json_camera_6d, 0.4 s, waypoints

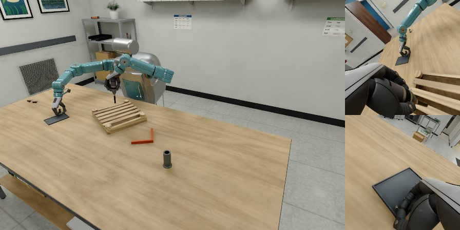R -833 -2 1594, 30 82 49, -41 57 -71, 0, tips 18 39 106, 19 54 108, 6 44 74. L -395 -176 1412, 2 87 49, 100 -2 -1, 25, tips 18 -27 124, 24 -67 124, 5 -67 123. Base. Camera 761, -2 -87 -49
{"right": {"position": [-0.833, -0.002, 1.594], "rotation": [0.861, -0.009, -0.509, -0.412, 0.574, -0.708], "gripper": 0.000, "thumb": [0.018, 0.039, 0.106], "index": [0.019, 0.054, 0.108], "middle": [0.006, 0.044, 0.074]}, "left": {"position": [-0.395, -0.176, 1.412], "rotation": [0.001, -0.487, 0.873, 1.000, -0.017, -0.010], "gripper": 0.025, "thumb": [0.018, -0.027, 0.124], "index": [0.024, -0.067, 0.124], "middle": [0.005, -0.067, 0.123]}, "base": [0.000, 0.000, 0.000]}

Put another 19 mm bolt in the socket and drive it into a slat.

{"right": {"position": [-0.833, -0.001, 1.596], "rotation": [0.860, -0.008, -0.510, -0.412, 0.578, -0.704], "gripper": 0.000, "thumb": [0.018, 0.042, 0.105], "index": [0.019, 0.050, 0.106], "middle": [0.007, 0.044, 0.072]}, "left": {"position": [-0.395, -0.177, 1.412], "rotation": [0.003, -0.488, 0.873, 1.000, -0.016, -0.013], "gripper": 0.010, "thumb": [0.019, -0.058, 0.111], "index": [0.021, -0.050, 0.118], "middle": [0.006, -0.052, 0.117]}, "base": [0.000, 0.000, 0.000]}
